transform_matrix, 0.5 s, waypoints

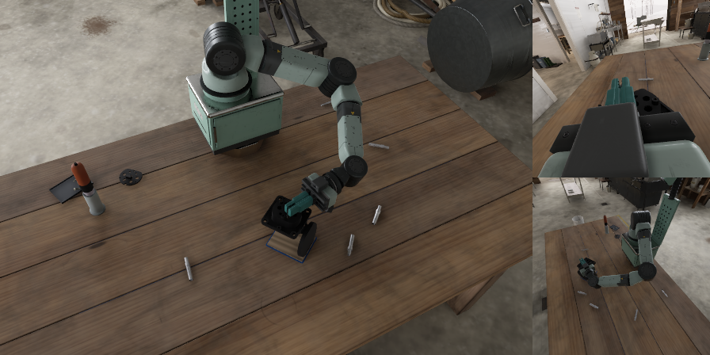R 467 -42 177, 18 -98 -1, -98 -18 0, 5. Camera 1028 -410 1113, -57 29 -77, 44 90 2
matrix: -0.001 -0.984 0.178 0.467 -0.008 -0.178 -0.984 -0.042 1.000 -0.002 -0.008 0.177; gripper: 0.005

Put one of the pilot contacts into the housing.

matrix: 0.000 -0.984 0.178 0.466 -0.015 -0.178 -0.984 -0.043 1.000 -0.002 -0.015 0.167; gripper: 0.000
